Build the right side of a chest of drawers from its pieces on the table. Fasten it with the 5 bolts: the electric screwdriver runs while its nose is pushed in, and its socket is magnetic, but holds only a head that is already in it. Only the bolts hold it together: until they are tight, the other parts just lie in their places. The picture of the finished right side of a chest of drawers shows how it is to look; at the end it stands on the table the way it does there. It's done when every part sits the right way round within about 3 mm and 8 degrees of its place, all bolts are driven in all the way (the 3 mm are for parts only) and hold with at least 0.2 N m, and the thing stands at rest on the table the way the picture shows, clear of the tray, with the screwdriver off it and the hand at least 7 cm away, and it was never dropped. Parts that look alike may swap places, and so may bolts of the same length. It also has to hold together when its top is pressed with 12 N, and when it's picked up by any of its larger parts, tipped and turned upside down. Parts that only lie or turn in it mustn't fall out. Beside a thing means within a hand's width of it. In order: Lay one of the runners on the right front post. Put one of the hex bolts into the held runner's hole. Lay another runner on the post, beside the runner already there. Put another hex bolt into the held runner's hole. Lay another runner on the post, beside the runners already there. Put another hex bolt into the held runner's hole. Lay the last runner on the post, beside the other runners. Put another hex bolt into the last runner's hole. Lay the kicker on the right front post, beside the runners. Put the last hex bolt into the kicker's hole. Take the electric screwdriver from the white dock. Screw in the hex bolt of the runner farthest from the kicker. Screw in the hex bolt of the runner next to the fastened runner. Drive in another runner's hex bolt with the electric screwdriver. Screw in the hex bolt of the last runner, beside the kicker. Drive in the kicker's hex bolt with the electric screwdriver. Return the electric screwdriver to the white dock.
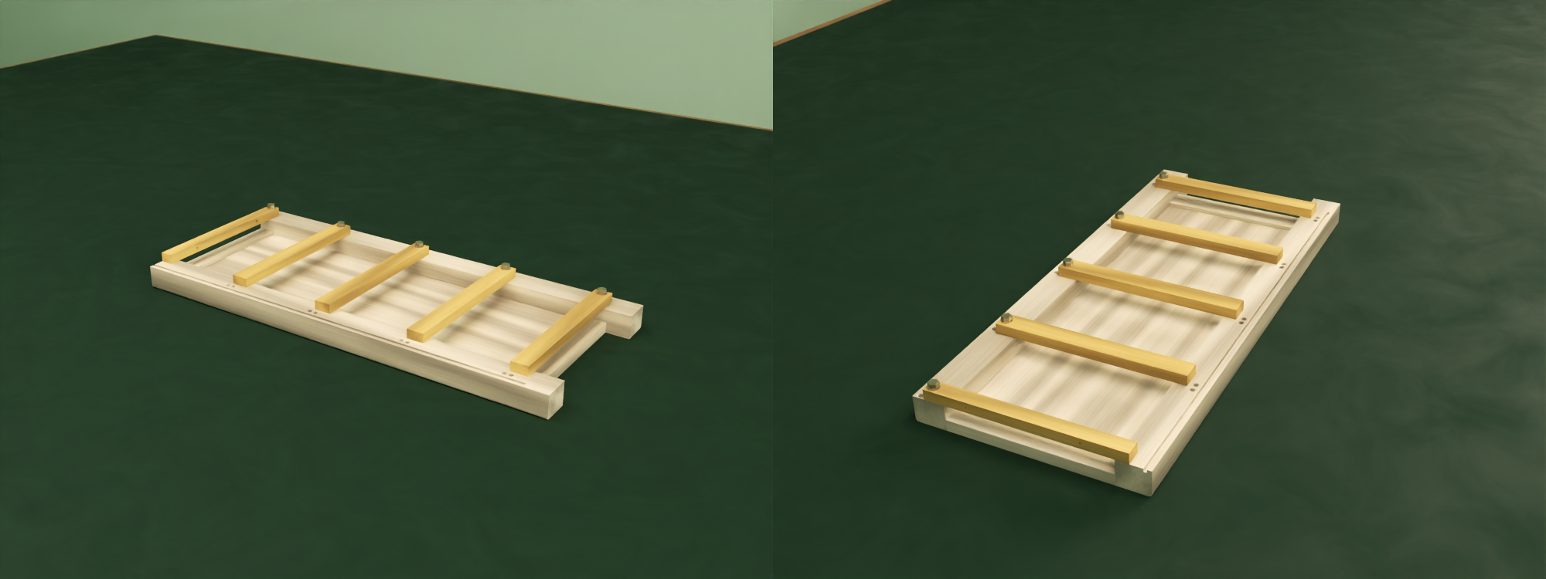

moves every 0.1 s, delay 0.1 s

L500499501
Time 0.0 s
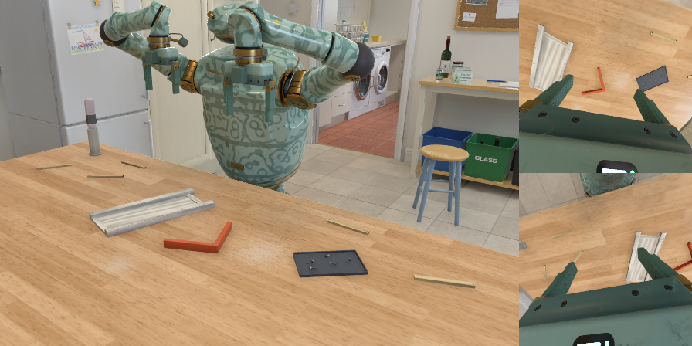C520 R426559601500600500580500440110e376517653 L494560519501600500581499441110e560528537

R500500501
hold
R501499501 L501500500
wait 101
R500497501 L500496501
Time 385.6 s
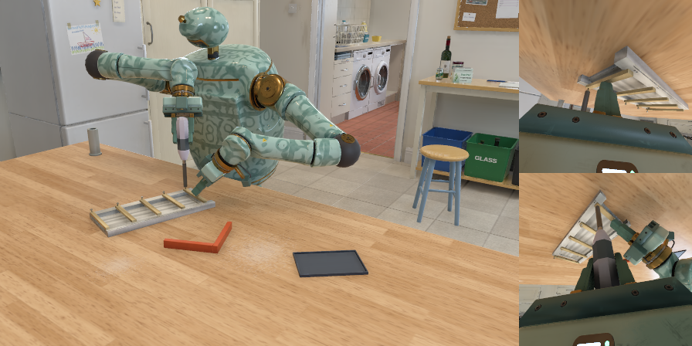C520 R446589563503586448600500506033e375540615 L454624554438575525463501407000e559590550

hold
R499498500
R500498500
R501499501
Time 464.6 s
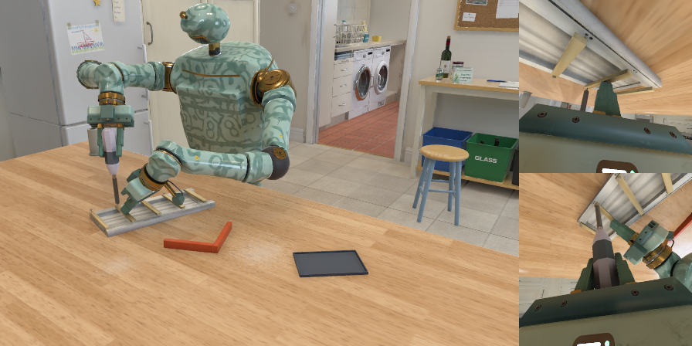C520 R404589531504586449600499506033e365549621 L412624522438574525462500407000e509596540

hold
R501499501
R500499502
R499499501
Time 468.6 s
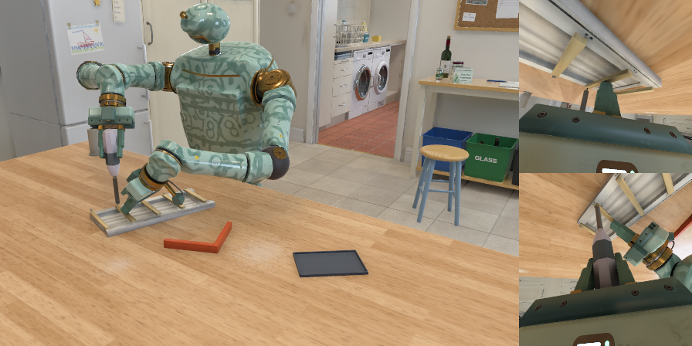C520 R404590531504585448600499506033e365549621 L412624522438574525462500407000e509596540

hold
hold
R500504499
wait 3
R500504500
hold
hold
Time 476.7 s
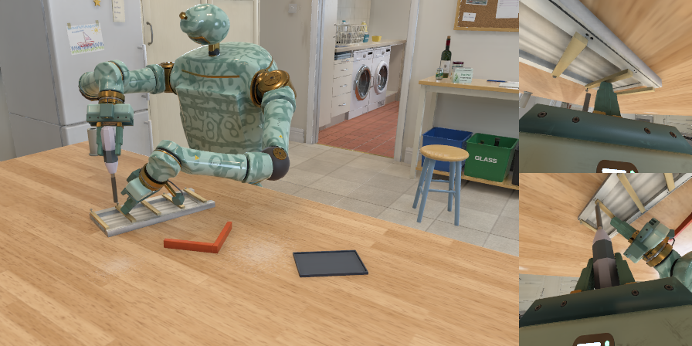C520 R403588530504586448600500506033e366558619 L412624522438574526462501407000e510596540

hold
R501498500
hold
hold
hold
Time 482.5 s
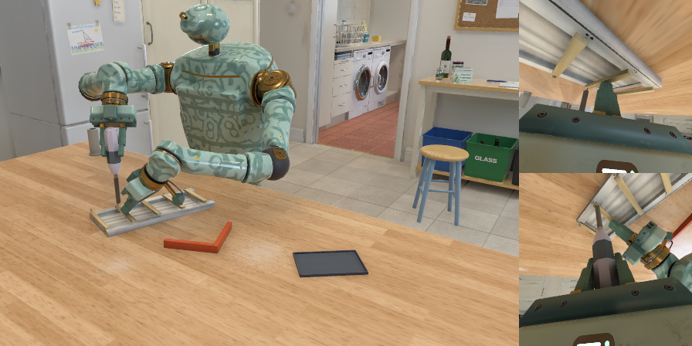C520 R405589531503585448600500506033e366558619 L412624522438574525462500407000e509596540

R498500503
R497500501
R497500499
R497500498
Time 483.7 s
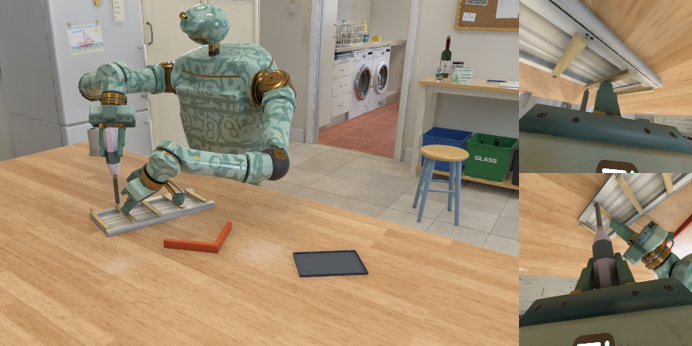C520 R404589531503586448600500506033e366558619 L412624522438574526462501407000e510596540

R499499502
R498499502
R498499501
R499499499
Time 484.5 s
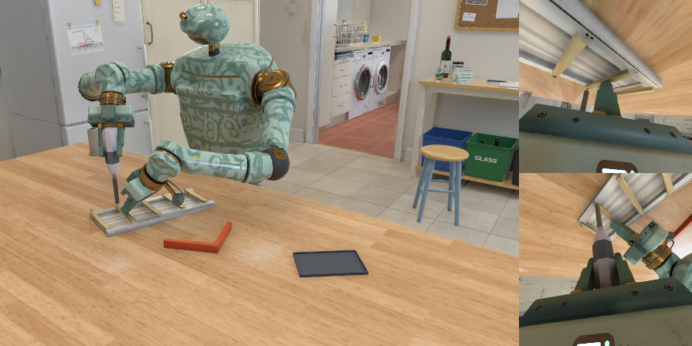C520 R404589531504586448600499506033e365558620 L412624522438574526462501407000e509596540

R501499501
hold
R500499502
hold
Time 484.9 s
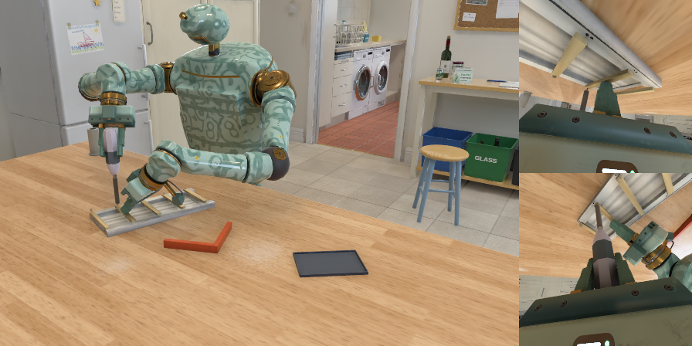C520 R404589531503586448600500506033e366558620 L412624522438574526462501407000e509596540

R499498501
hold
R500499500
R500499499
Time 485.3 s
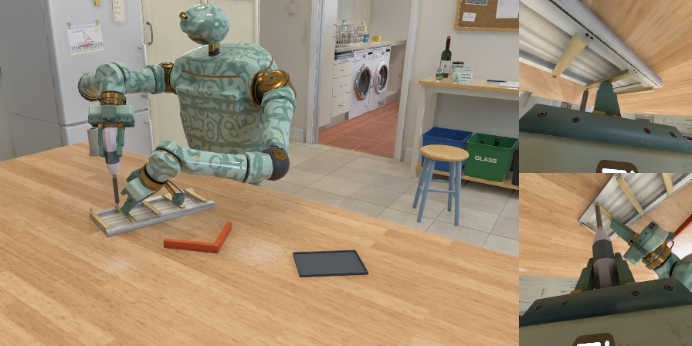C520 R404589531504585448600500506033e365558620 L412624522438574526462501407000e509596540

hold
hold
hold
hold
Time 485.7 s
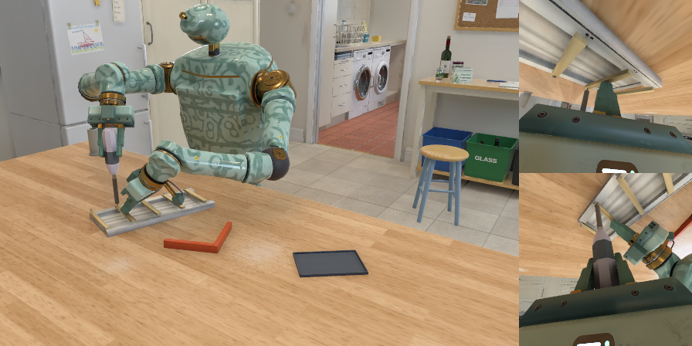C520 R404589531504586448600499506033e365558620 L412624522438574526462501407000e509596540

hold
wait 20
R500499500
hold
R500499500
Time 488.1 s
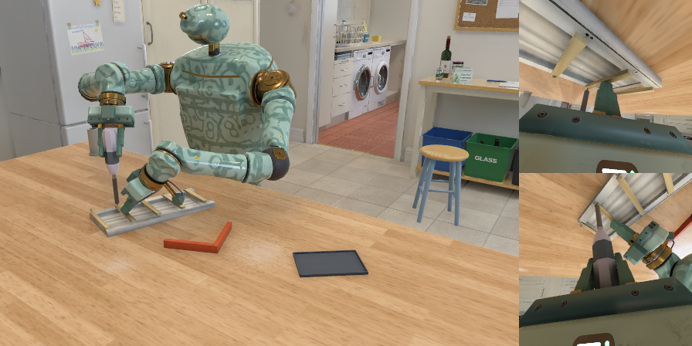C520 R403589531504586448600499506033e365558620 L412624522438574526462501407000e509596540

hold
hold
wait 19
R500501500
R500503500
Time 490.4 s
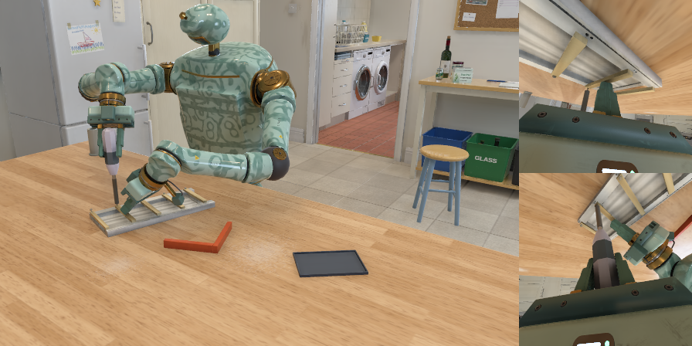C520 R403590531504586448600499506033e365558620 L412624522438574526462501407000e509596540

R500505501
hold
R500504500
hold
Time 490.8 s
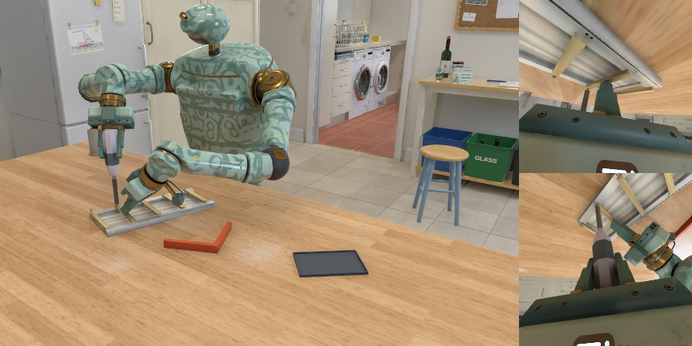C520 R403590531504585448600500506033e365559620 L412624522438574525462500407000e509596540

R500504500
R500505500
hold
hold
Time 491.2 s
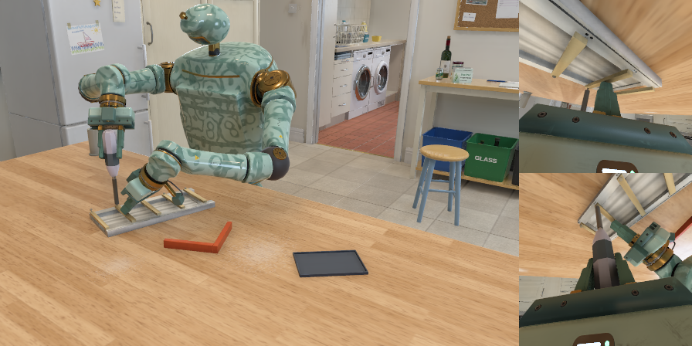C520 R403591531503585448600500506033e365559620 L412624522438574525462500407000e509596540

hold
hold
R500504500
R500505500
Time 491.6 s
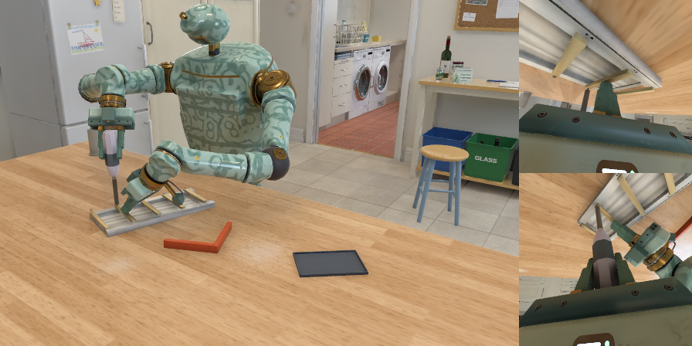C520 R403591531503585448600500506033e365559620 L412624522438574525462500407000e509596540

hold
R500504499
R500504499
hold
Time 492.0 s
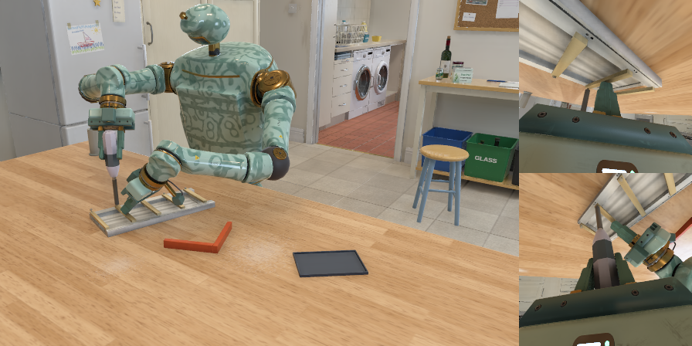C520 R403591531503585448600500506033e365560620 L412624522438574525462500407000e509596540

R501505500
hold
R500504501
R499504500
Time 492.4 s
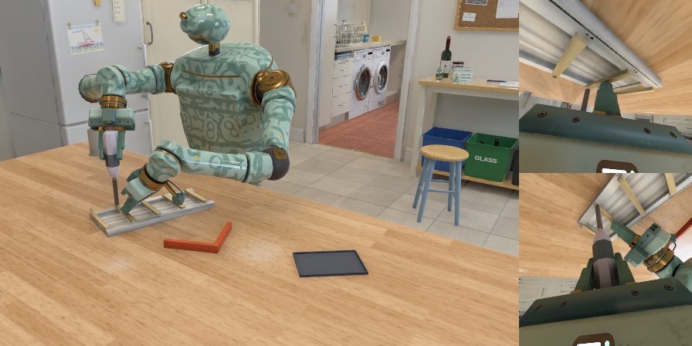C520 R404591531503585448600500506033e365560620 L412624522438574525462500407000e509596540

hold
hold
R500505499
hold
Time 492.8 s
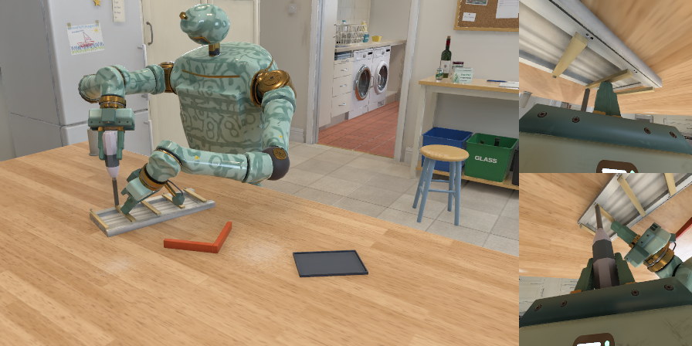C520 R403591531504585448600500506033e365560620 L412624522438574525462500407000e509596540

hold
R501504500
hold
R500505500
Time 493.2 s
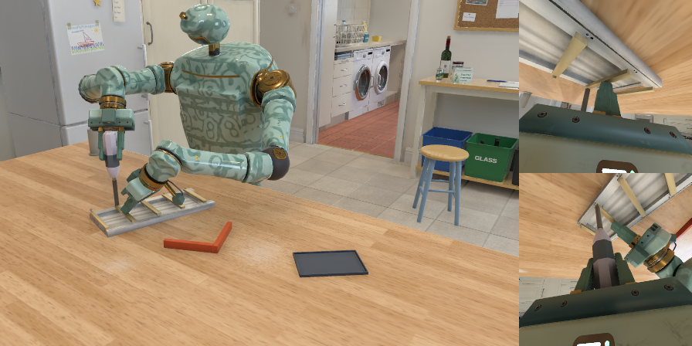C520 R404592531503585448600500506033e365560620 L412624522438574525462500407000e509596540

hold
hold
hold
hold
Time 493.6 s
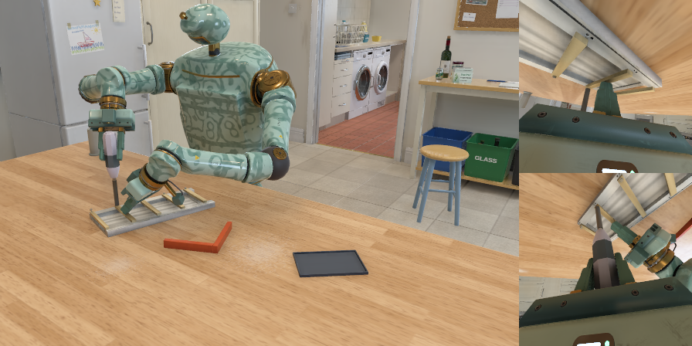C520 R404592531503585448600500506033e365560620 L412624522438574525462500407000e509596540

hold
hold
R500505500
hold
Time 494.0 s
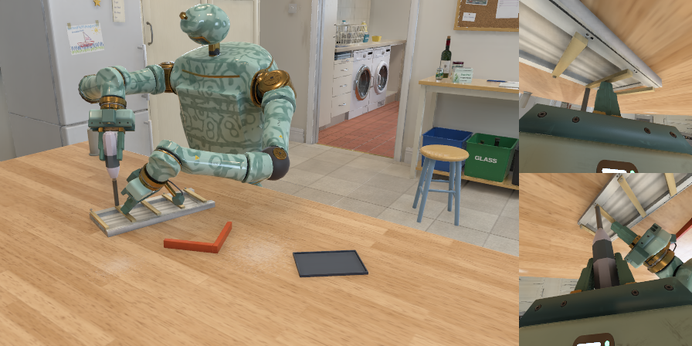C520 R404592531503585448600500506033e365560620 L412624522438574525462500407000e509596540

hold
hold
hold
hold
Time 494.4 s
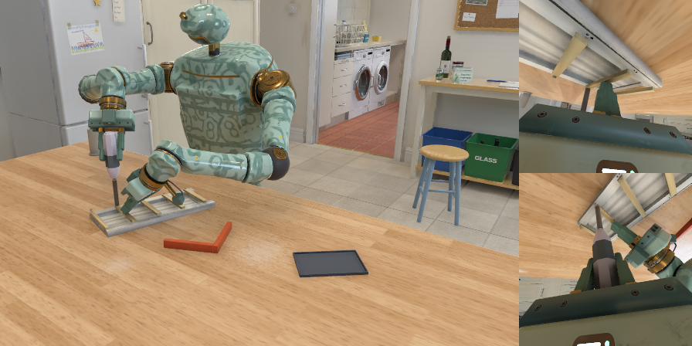C520 R403592531503585448600500506033e365560620 L412624522438574525462500407000e509596540

Re503509499
hold
hold
hold
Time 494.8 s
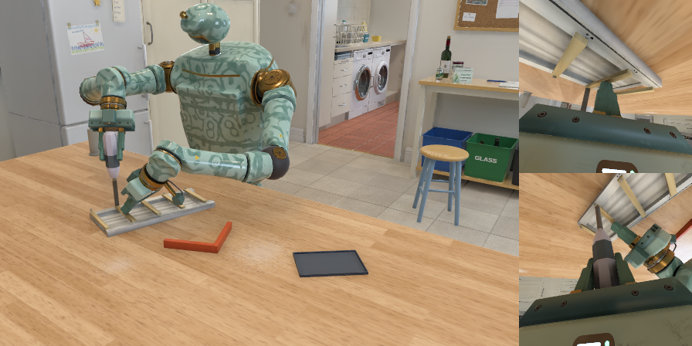C520 R404592531503585448600500506033e366562620 L412624522438574525462500407000e509596540

hold
hold
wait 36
R500503499
R500502499
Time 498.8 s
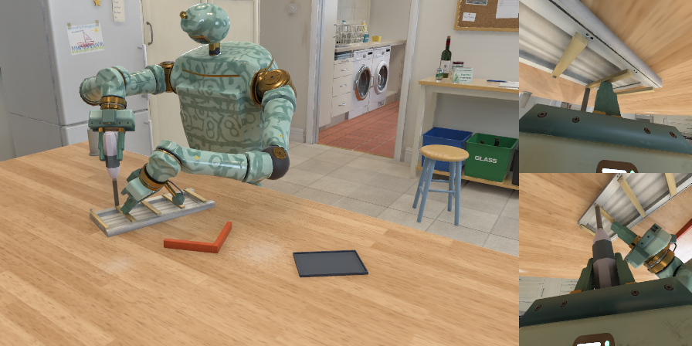C520 R404592531503585448600500506033e366562620 L412624522438574525462500407000e509596540

R499500499
R499497500
R500496500
R500494500
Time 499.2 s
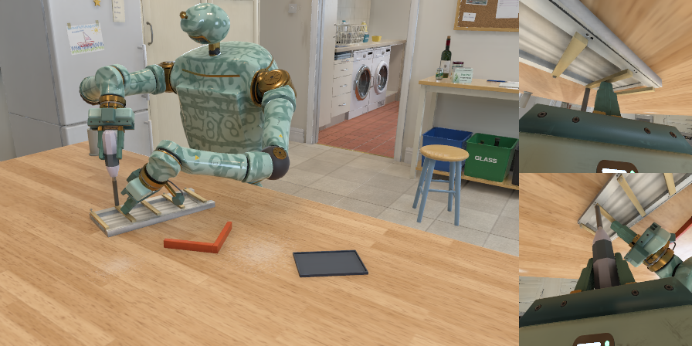C520 R403591531504586448600499506033e366561620 L412624522438574526462501407000e509596540

R500492500
R500492500
R500495500 L500500500
R500496500 L500499500
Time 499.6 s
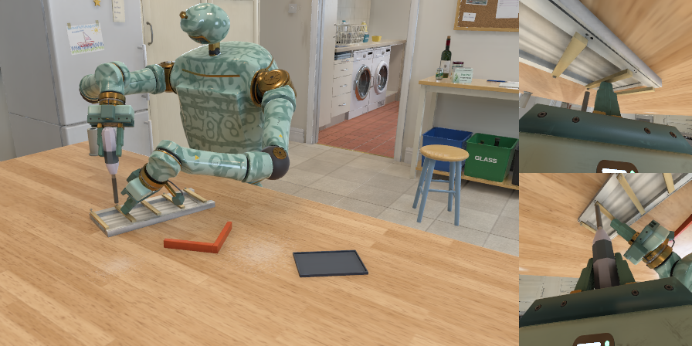C520 R403589530503586448600500506033e366560619 L412624522438574526462501407000e509596540

R497495498 L499495500
R494494496 L497491499
R490493491 L493489495
R487493486 L488490490
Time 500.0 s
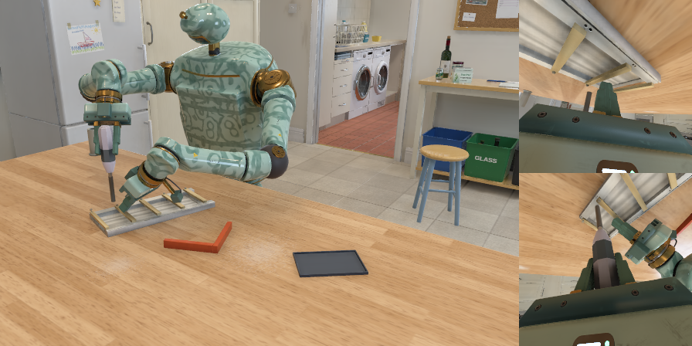C520 R401587529504586448600500506033e367559619 L411622521438575526462501407000e509595539

R484496483 L483492486
R481498481 L480494484
R483499484499501500500 L481497485
R486500488 L484499488
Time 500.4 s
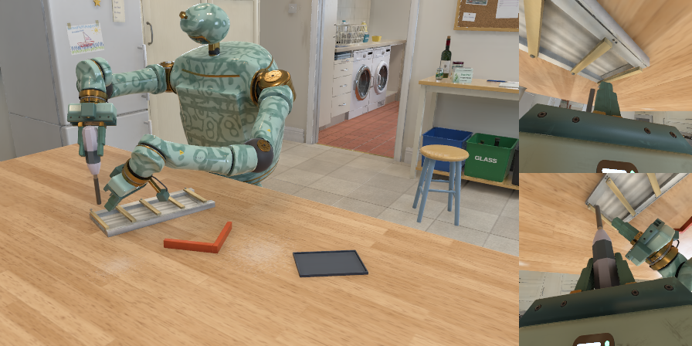C520 R394586521504586449600499506033e371558616 L403619515439574526462501408000e499590539

R491500493 L488499492
R495499496 L493500495
R498498499 L497500498
hold
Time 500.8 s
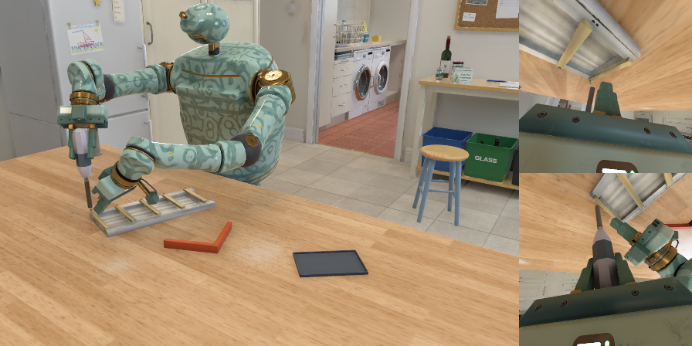C520 R390587517504585448600499505033e373558614 L398619511439575526462501407000e490587540

R500499501 L500499500
hold
hold
hold
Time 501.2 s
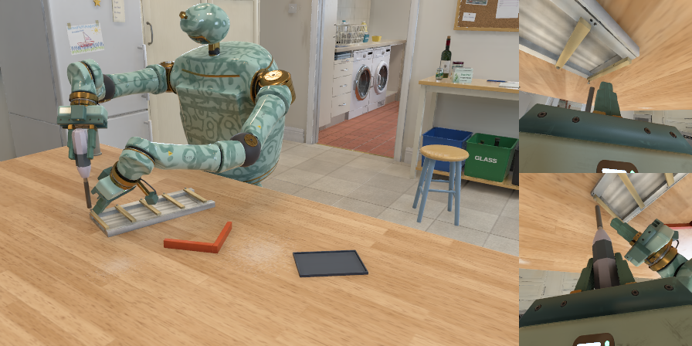C520 R390587517503585448600499505033e373558614 L398619511438575526462501407000e490586540

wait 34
L501501501
R500498502 L501505501
R500499503 L501508501
R500501504 L501509501
R501501504500499500500 L500507501
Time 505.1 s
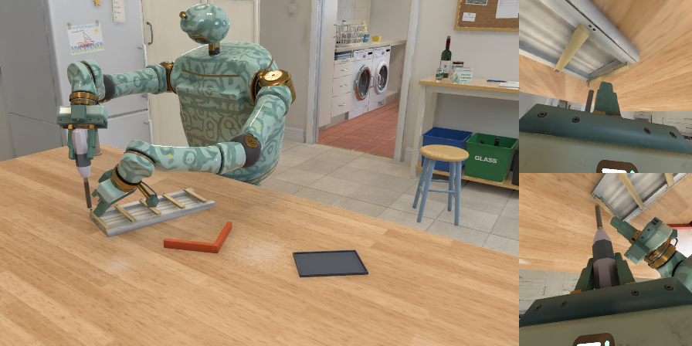C520 R390587518503585448600499505033e372558615 L398622511438575526462501407000e490588540

R501501504 L500505501
R500500504 L500503502
R499500503 L500501502
R500500502 L500501501
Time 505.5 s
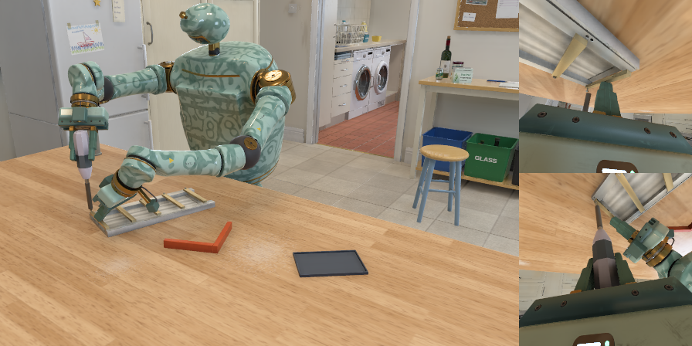C520 R390588519504585448600499506033e371559616 L398624511438574525462500407000e490589541

R501501502
R501501501
R501501501
R501501501
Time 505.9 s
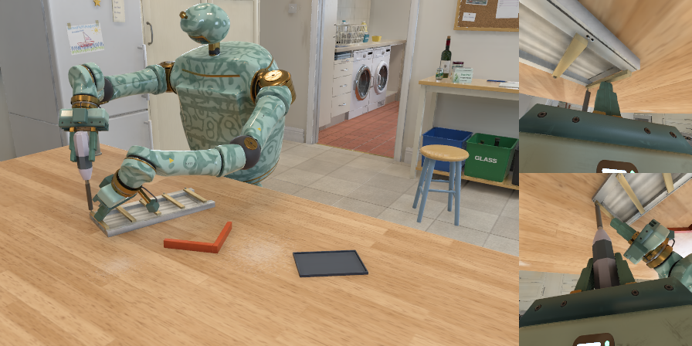C520 R390589519504585448600499506033e371560616 L398624511438574525462500407000e490589541

hold
R500501500
hold
hold
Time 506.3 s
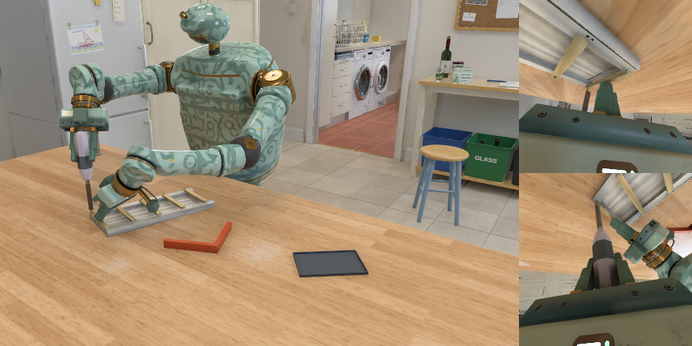C520 R390589519504585448600499506033e371560616 L398624511438574525462500407000e490589541

hold
hold
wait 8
R501500501
R502500502
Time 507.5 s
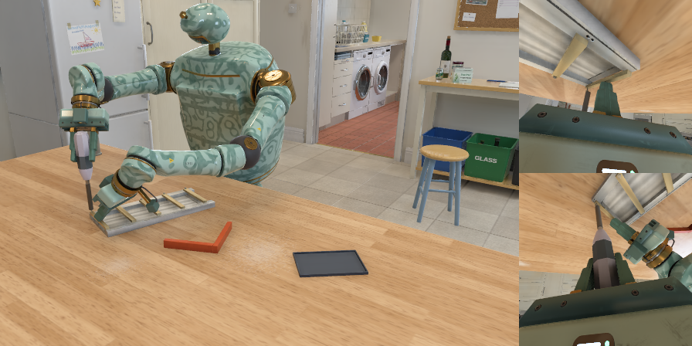C520 R390589519504585448600499506033e371560616 L398624511438574525462500407000e490589541

R502500503
R501500504
R499500504
R497500503
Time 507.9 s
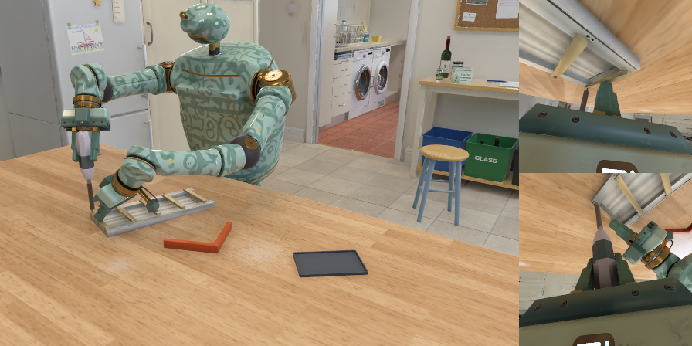C520 R390589521504585448600499506033e370560617 L398624511438574525462500407000e490589541

R496500501
R497500499
R498500498
R499500498
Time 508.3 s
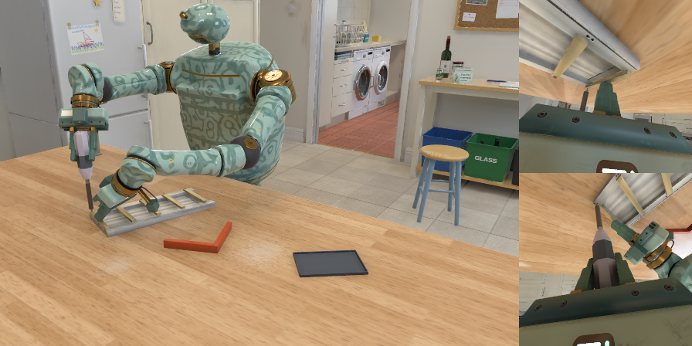C520 R389589521504585448600499506033e369561617 L398624511438574525462500407000e490589541

R501500498
R503500498
R503500499
R503500501
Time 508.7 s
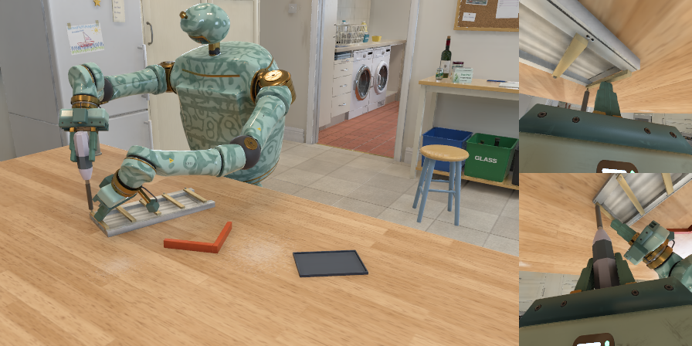C520 R390589520504586449600499506033e370560616 L398624511438574525462500407000e490589541

R502499503
R501499503
R499499502
R498499501
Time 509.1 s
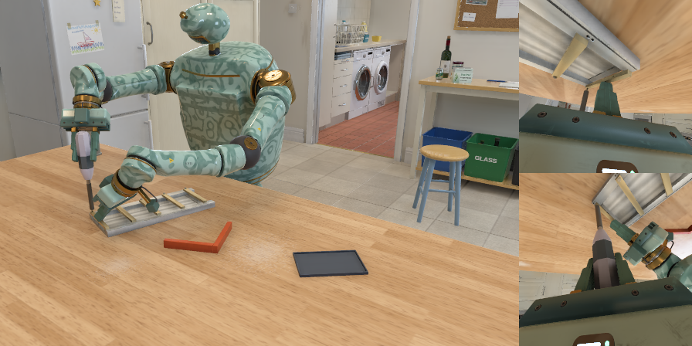C520 R390589521504585448600500506033e369561617 L398624511438574525462500407000e490589541

R498500501
R498500500
R499500499
R499500498
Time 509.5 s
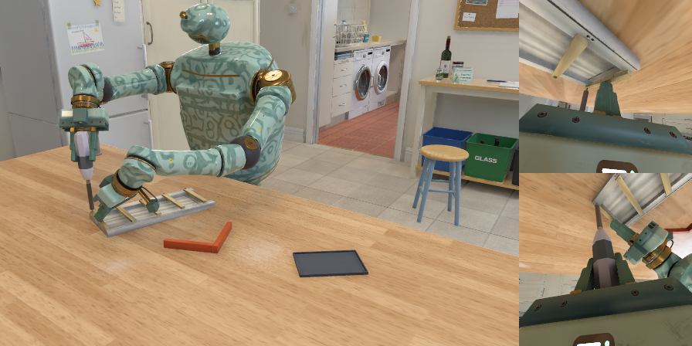C520 R390589521505585448600498506033e369561617 L398624511438574525462500407000e490589541

R500500499
hold
R501500500
hold
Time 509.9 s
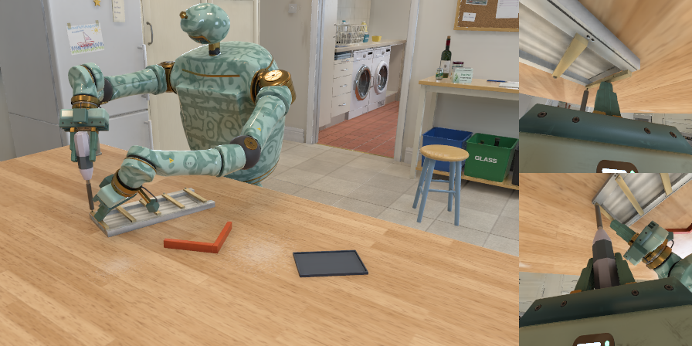C520 R390589520504586448600499506033e370560617 L398624511438574525462500407000e490589541

R500500501
hold
hold
R500500499
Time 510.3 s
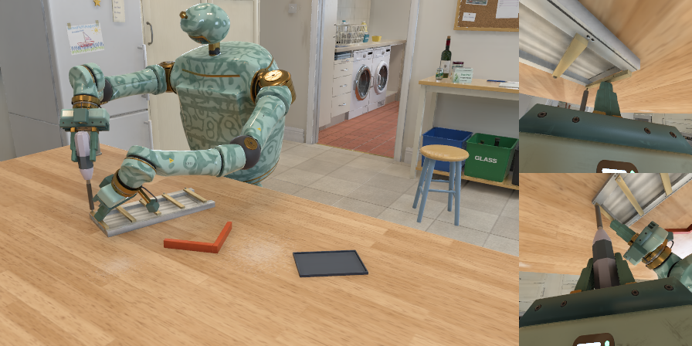C520 R390589521504585448600499506033e370561617 L398624511438574525462500407000e490589541

hold
hold
hold
hold
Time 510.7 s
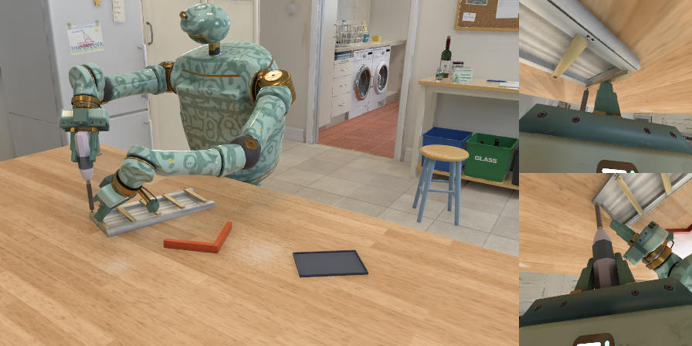C520 R390590520504586448600499506033e370561617 L398624511438574525462500407000e490589541

hold
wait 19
R500500501
R500502501
R500504501
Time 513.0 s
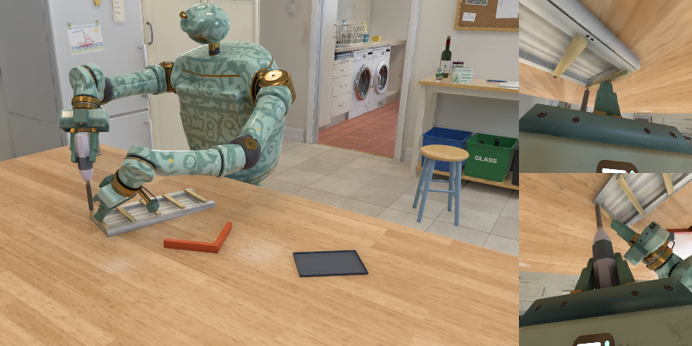C520 R390590520504585448600499506033e370561617 L398624511438574525462500407000e490589541

R500505500
R500504500
R500504500
hold
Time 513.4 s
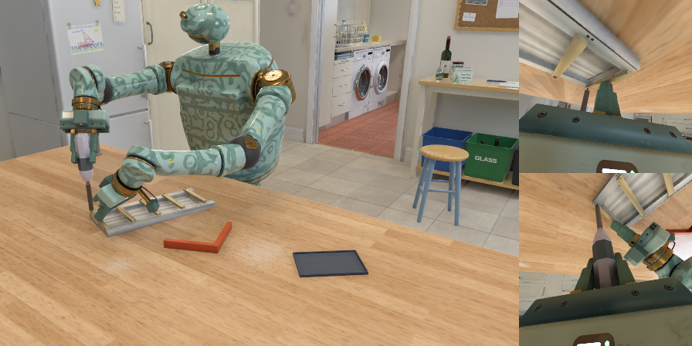C520 R390590520504585448600500506033e370561617 L398624511438574525462500407000e490589541

R500504500
hold
R500505500
hold
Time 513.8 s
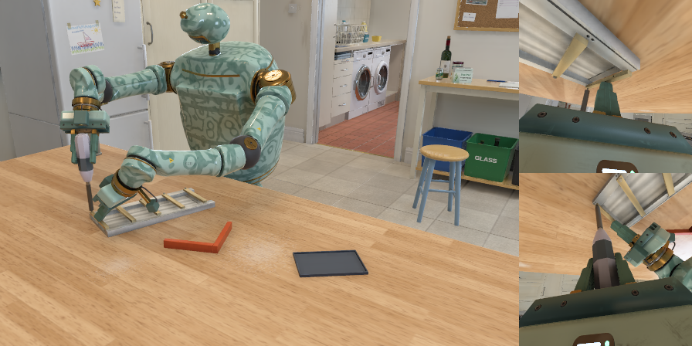C520 R390591520504585448600500506033e370561617 L398624511438574525462500407000e490589541

hold
hold
R500504500
R500505500
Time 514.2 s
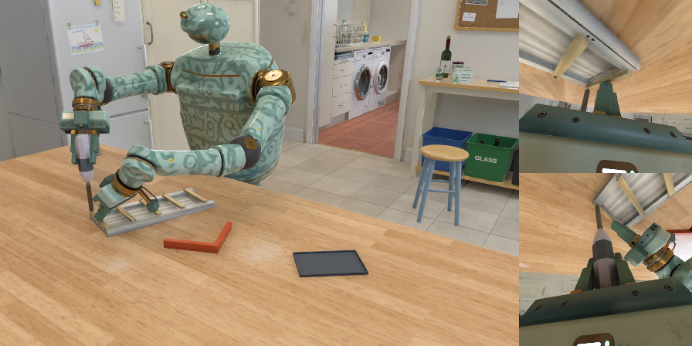C520 R390591520504585448600500506033e370562617 L398624511438574525462500407000e490589541

hold
hold
hold
hold
